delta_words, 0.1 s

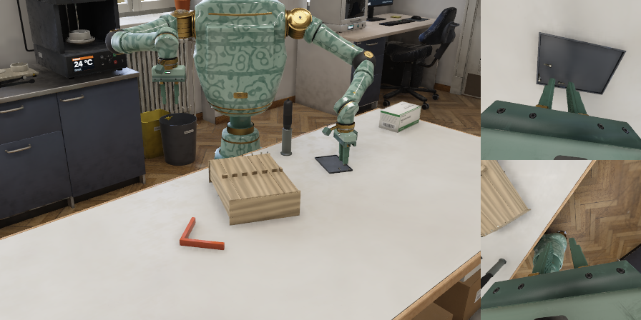R -249 542 1721, 0 100 0, -100 0 -1, 32. L 397 803 1788, 4 100 1, -21 0 98, 24. Base. Camera 834, 0 41 91, 100 0 0

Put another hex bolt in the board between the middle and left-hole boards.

R right 0 L right 1 down 1 away 3 tipnear 1 tipleft 2 B500500500
